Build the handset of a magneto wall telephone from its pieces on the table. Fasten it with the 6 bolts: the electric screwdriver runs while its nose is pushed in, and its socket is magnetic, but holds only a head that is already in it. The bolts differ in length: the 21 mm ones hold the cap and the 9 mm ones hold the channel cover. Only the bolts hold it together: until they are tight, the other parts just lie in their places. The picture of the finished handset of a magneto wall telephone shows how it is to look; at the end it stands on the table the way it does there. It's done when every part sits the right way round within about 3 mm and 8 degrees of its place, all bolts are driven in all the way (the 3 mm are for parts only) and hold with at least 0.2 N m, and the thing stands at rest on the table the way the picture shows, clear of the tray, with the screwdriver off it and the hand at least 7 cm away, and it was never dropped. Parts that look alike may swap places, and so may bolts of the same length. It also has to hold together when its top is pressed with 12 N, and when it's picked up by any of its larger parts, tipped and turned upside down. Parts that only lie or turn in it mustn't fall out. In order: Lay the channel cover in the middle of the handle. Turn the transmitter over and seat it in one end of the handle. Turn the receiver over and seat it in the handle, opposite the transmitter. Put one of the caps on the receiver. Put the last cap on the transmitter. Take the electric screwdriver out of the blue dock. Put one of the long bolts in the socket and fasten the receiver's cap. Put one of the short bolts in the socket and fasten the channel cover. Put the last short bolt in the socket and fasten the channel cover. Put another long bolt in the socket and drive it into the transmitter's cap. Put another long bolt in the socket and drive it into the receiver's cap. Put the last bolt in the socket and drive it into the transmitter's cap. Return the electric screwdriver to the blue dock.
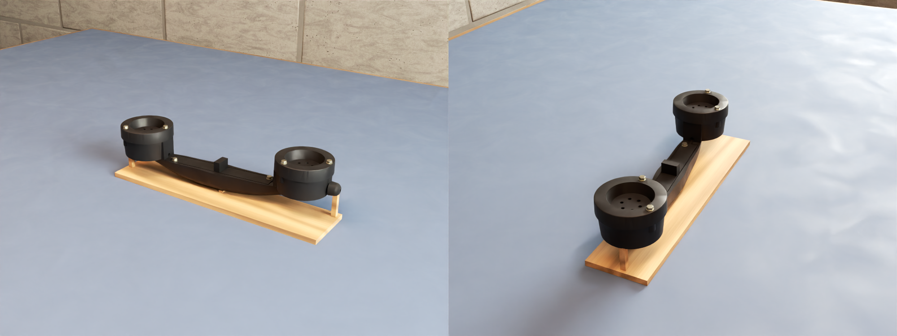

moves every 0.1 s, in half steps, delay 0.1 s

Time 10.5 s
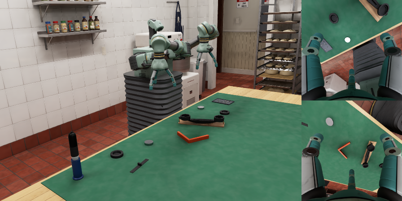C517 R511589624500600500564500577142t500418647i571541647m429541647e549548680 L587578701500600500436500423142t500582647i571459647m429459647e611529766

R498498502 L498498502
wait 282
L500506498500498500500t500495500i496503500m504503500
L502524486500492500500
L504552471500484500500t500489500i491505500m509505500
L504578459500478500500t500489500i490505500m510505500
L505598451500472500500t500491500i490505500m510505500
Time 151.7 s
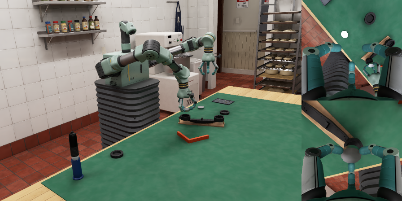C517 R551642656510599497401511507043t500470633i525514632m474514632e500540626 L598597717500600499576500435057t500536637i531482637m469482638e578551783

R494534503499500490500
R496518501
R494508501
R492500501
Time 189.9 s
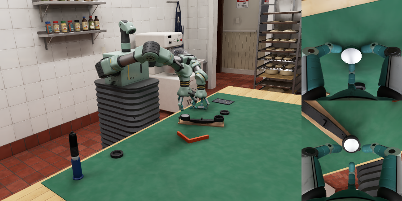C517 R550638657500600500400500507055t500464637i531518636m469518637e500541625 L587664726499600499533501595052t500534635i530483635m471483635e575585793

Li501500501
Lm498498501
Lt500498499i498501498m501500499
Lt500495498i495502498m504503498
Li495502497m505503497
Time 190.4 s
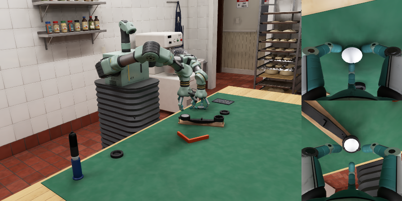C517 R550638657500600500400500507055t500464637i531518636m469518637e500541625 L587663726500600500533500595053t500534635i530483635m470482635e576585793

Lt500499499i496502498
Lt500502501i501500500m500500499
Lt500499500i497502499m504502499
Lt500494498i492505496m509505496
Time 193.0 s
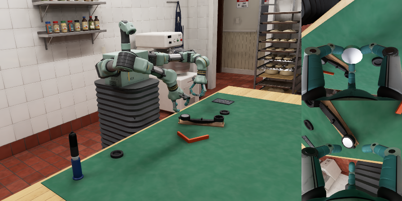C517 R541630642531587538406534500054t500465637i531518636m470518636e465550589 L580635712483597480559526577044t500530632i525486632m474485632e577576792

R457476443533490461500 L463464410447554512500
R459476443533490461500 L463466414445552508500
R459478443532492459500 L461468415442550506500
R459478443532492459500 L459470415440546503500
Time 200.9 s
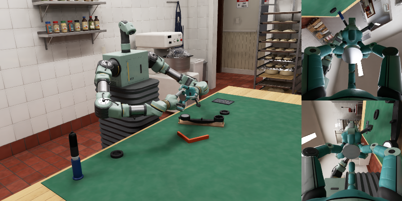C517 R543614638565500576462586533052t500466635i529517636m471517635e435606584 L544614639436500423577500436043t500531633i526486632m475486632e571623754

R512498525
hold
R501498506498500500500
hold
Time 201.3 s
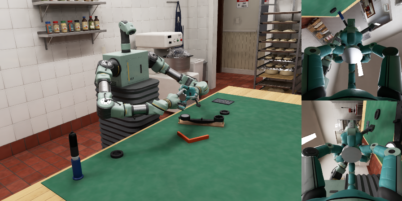C517 R545614641565500576462586533052t500466635i529517636m471517635e438607585 L544614640436500423577500436043t500531633i526486632m475486632e571623754

hold
hold
Rt500505498i496497497m504498497
hold
hold
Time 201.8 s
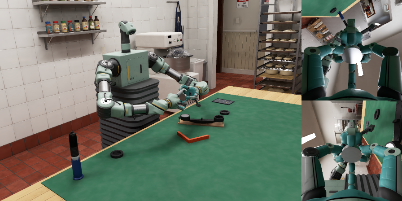C517 R545614641565501576461586532048t500468634i528516634m473516634e438606585 L544614640436500423577500436043t500531633i526486632m475486632e571623754

Rt500498500i501501500m504497499
Rt500500501i498499499m503498498
Rt500504499i494496497m507496497
Rt500509497i489493495m511494494
hold
Lm510507495
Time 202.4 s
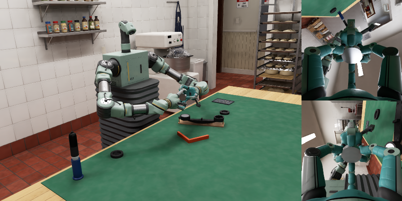C517 R545614641565501576461586532043t500469634i526515633m476514632e438606585 L544614639436500423577500436043t500531633i526486632m475486632e571623754

Rm510494495
hold
hold
hold
Ri490495496
Lm511506494
hold
hold
hold
hold
hold
hold
Lt500493497
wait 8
Rm510495495
hold
hold
hold
Lt500495498i492504496m508504496
Lt500498499i498501499m502501499
Lt500501501i501500500m499500500
Lt500502502i502499500m498499500
Lt500503505i502498502m497499502
Lt500504506i502498503m498499503
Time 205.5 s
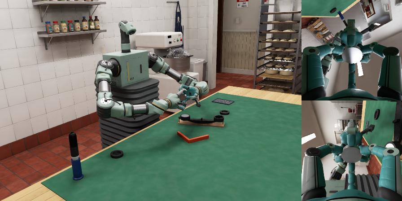C517 R545614641565501576461586532043t500469634i526515633m476514632e438606585 L544614639436500423577500436048t500533634i528485632m473485632e571623754

Lt500502504m498499503
Lt500500499i503498503m498498503
hold
Lt500500498
L501498504
L512498516
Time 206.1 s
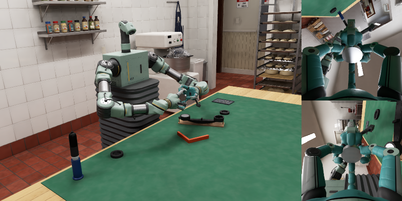C517 R545614641565501576461586532043t500469634i526515633m476514632e438606585 L544614640436500423577500436055t500535637i531482637m469482637e571623754

L527500532
L539500549
L545500558m500500501
L545500560
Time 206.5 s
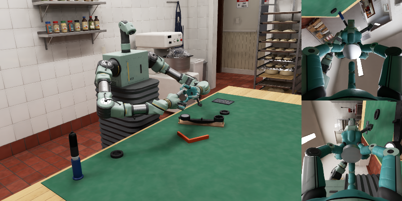C517 R545614641565501576461586532043t500469634i526515633m476514632e438606585 L547614643436500423577500436055t500535637i531482637m469482637e571622757

L540498553t500501500
L525498535
hold
L501498506
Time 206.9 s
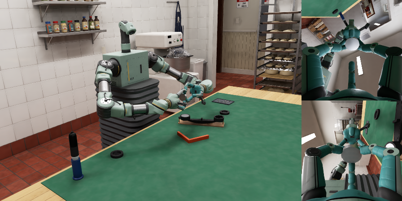C517 R545614641565501576461586532043t500469634i526515633m476514632e438606585 L555614652436500423577500436056t500536637i531482637m469482638e572620765

hold
Rm509494496
Rt500508497
hold
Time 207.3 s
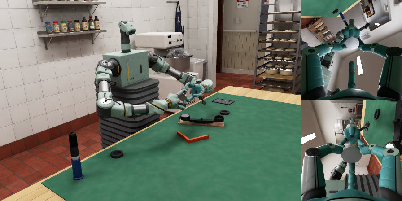C517 R545614641565501576461586532043t500469634i526515633m476514632e438606585 L555614653436500423577500436056t500536637i531482637m469482638e572620765

hold
hold
Rm510495495
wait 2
Ri490495495
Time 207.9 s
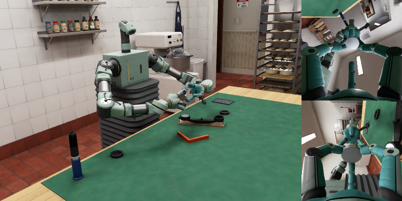C517 R545614641565501576461586532043t500469634i526516633m476514632e438606585 L555614653436500423577500436056t500536637i531482637m469482638e572620765

R499498496497500505500 L501494506503500495500
R503506475488500516500 L512486525516500486500
R505512453478502531500 L525476545531500473500
R508518430466502547500 L536466570547502459500
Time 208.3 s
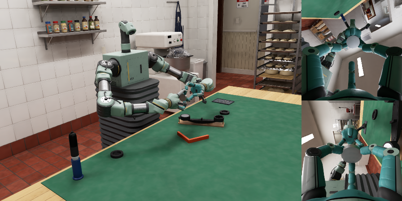C517 R546615639565506576457586529043t500469634i526516633m476514632e438604584 L556614655436506424576500436056t500536637i531482637m469482638e573619766

R508520418460504558500 L545460585559502449500
R509522408454506561500 L554456593567500444500
R508522404453510563500 L558454595570500441500
R510522404452512561500 L558454593570500441500
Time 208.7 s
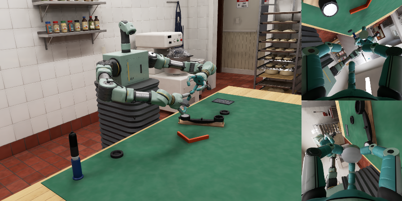C517 R547620625558542569432572513043t500469634i526516633m476514632e443583579 L564609668443547433576500435056t500536637i531482637m469482638e580596775

R510520404450514562500 L556452591570500441500
R511522406450514560500 L552454592570500441500
R511522407448514560500e605402554 L550454592570500441500
R509526410448516558500 L545458588567500444500
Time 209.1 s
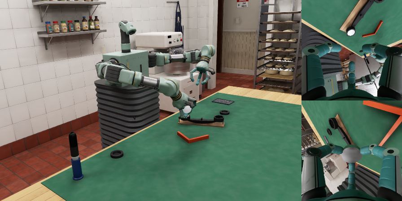C517 R549626608542577549411546503043t500469634i526516633m476514632e454562582 L575603685466585460576500435056t500536637i531482637m469482638e583575775

R508526412447516556500 L542462581561500449500
R506528416447518552500e607484567 L534470568554502456500
R507528422450516548500e602514562 L526476551544502465500
R504526433455514541500 L512486529
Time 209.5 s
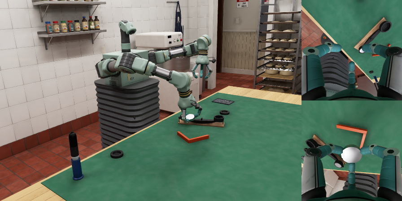C517 R549631592517597520401517503043t500469634i526516633m476514632e471551592 L583598699493599491577499436056t500536637i531482637m469482638e583558772

R502520447466512531500e574534548 L504490512513502490500
R500512472478506517500
hold
R498500500496500503500
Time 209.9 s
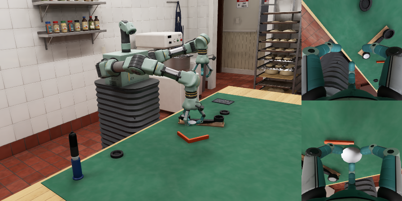C517 R550634583501600501400500507043t500469634i526516633m476514632e483555600 L585597702500600500576500435056t500536637i531482637m469482638e583553771

hold
L496498499
hold
hold
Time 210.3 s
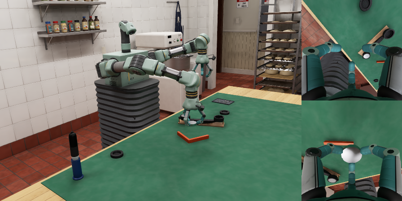C517 R550634583500600500400500508043t500469634i526516633m476514632e484555601 L584597702500600500576500435056t500536637i531482637m469482638e583553770

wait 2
R494498501
B500502500
B500509500
B500520500
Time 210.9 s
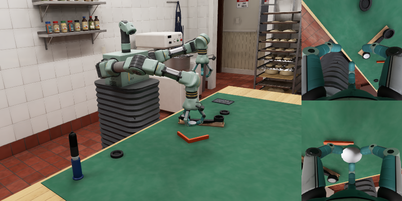C517 R550635583500600500400500507043t500469634i526516633m476514632e484555601 L585597702500600500576500435056t500536637i531482637m469482638e583553770

B499532500
B499542501
B499551501
B499557501
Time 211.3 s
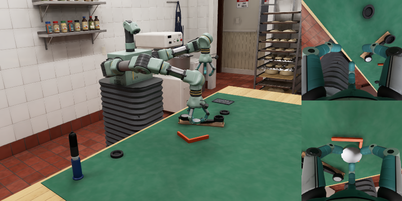C517 R559635594500600501400500507043t500469634i526516633m476514632e491555610 L593597712500600500576500435056t500536637i531482637m469482638e590553779

B499562501
Rm510495496 B499565501
B499567501
B499567501
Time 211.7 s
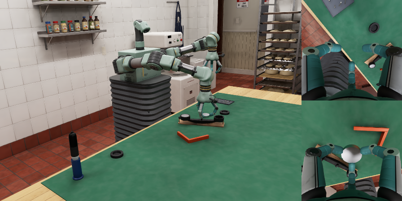C517 R575635613500600500400500507043t500469634i526516633m476514632e507555628 L609597732500600500576500435056t500536637i531482637m469482638e605553798

Rt500507496 B499564501
Rm510494495 B499559501
B499552501
Rt500507497 B500544501
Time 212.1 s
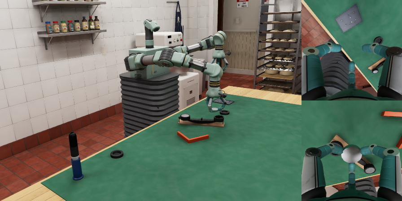C517 R592634634500600500400500507043t500469633i526516633m476514632e523555648 L626597753500600499577500436056t500536637i531482637m469482638e621553819

R493498497 B500535500
B500524500
B500513500
hold
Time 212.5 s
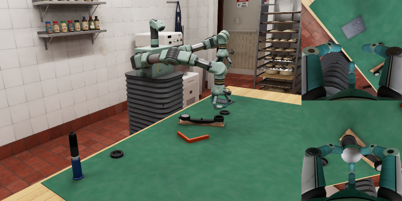C517 R600634644499600500400499507043t500469633i525516633m476514632e533555660 L634597762500600500577500436056t500536637i531482637m469482638e631553830

hold
hold
hold
hold
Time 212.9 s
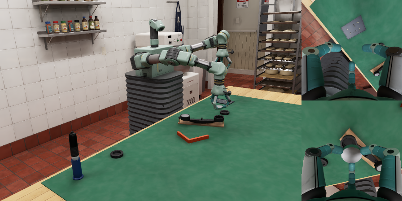C517 R599635643500600501400500507043t500469633i525516633m476514632e534555661 L633597762500600500577500436056t500536637i531482637m469482638e631553831

hold
hold
hold
hold
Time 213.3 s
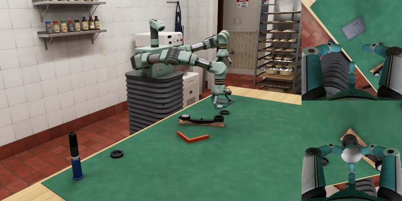C517 R600634644500600500400500507043t500469633i525516633m476514632e534555661 L634597763500600500577500436056t500536637i531482637m469482638e631553831

Ri491494496
hold
hold
hold
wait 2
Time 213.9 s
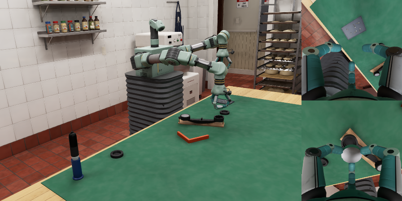C517 R600634644500600500400500507043t500469633i526516633m476514632e534555661 L634597762500600500577500436056t500536637i531482637m469482638e631553831

hold
hold
Rm511495495
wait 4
Rm510494495
hold
hold
Ri490495495
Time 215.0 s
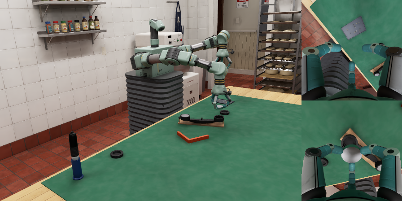C517 R600634644500600500400500507043t500469633i526516633m476515632e534555661 L634597762500600500577500436056t500536637i531482637m469482638e631553831

hold
hold
Rt500506498
hold
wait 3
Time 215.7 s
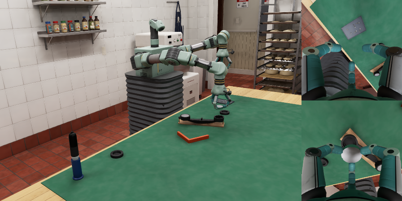C517 R600634644500600500400500507043t500469634i526516633m476514632e534555661 L634597762500600500577500436056t500536637i531482637m469482638e631553831

hold
R496500501500500498500
R498518502499502492500
R501540504495502482500m511494494e476532473
R503558508494502475500
R503564508494502473500
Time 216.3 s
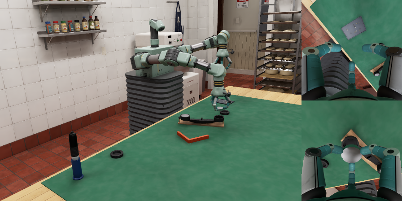C517 R601639644505600499400505507043t500469634i526516633m476514632e532556659 L634597763500600500577500436056t500536637i531482637m469482638e631553831

R501556508497502478500t500507497
R501542506498502486500
R499526504m510494495
R498512502
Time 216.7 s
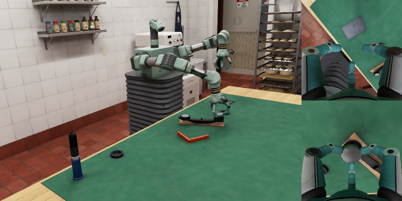C517 R602648645516599496402517508043t500469634i526515633m476514632e527562654 L634597762500600500577500436056t500536637i531482637m469482638e631554831

R494504503
hold
R492498501i491495496
R492496501
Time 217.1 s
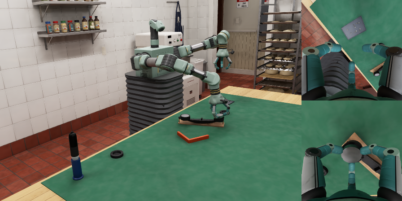C517 R602649645517599496402517508043t500469634i526515633m476514632e527563654 L634597762500600500577500436056t500536637i531482637m469482638e631554831

R492496501500500502500
R494498501501500506500
R496498501501500510500
R496500501504500514500
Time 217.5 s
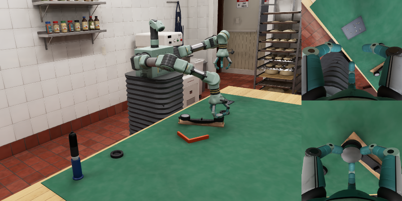C517 R601649645515599497402515508043t500469634i526515633m476514632e527563654 L634597762500600500577500436056t500536637i531482637m469482638e631554831

R496500501504500514500
R496500501504500514500
R498500500502500514500
R498502500502498514500
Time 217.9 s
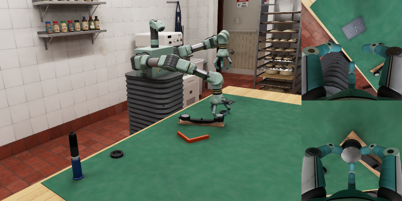C517 R601650645507600499401507509043t500469634i526515633m476514632e531564657 L634597762500600500577500436056t500536637i531482637m469482638e631554831

R498502500502496512500m510495495
R496502503501496508500
R496500501501502506500
R496500501500508502500
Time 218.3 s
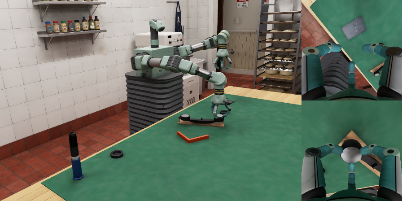C517 R601650645501600500400501507043t500469633i526515633m476514632e535566660 L634597763500600500577500436056t500536637i531482637m469482638e631554831

R496500501500506502500
R496500501500502500500
R496500501500498500500
hold
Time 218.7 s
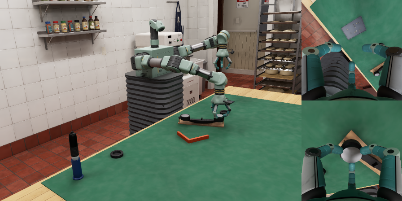C517 R601650645500600500400500510043t500469633i526515633m476514632e536567661 L634597762500600500577500436056t500536637i531482637m469482638e631554831

hold
hold
Rm510494495
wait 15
Rt500507498
hold
hold
hold
hold
hold
hold
Rt500503499i495497498m505497498
Rt500500499i499500500m501500500
Rt500498502i501501500m499501500
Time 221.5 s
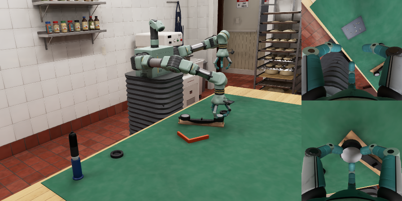C517 R601650645500600500400500509043t500469633i526516633m476514632e536567661 L634597762500600500577500436056t500536637i531482637m469482638e631554831

Rt500498503i502501500m499501500
Rt500499503
hold
R494490501t500495506i502501503m498501501
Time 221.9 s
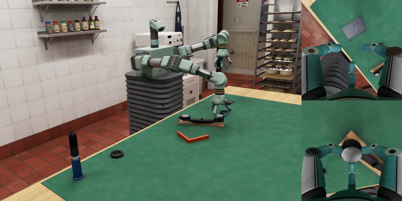C517 R601650645500600500400500509047t500468634i528517633m474516633e536567661 L634597763500600500577500436056t500536637i531482637m469482638e631554831

R494468503t500494505m497501501
R494444503t500494504m498501501
R496426503t500500498i501501502m497502503
R496432503i501500501
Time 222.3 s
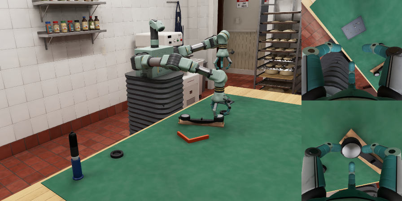C517 R601645646500600500400500509053t500463639i530518636m472516634e535564660 L634597762500600500577500436056t500536637i531482637m469482638e631554831

R496456503t500502498
Rm499500501
Rt500499501
hold
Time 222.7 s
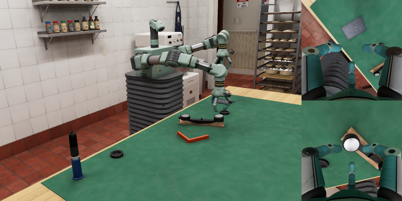C517 R601638646500600500400500509054t500465636i531518637m470518636e534558660 L634597763500600500577500436056t500536637i531482637m469482638e631554831

hold
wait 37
Rt500504503i497498496m503498496
Rt500514507i491495489m508495489
Rt500528509i488493479m512493480
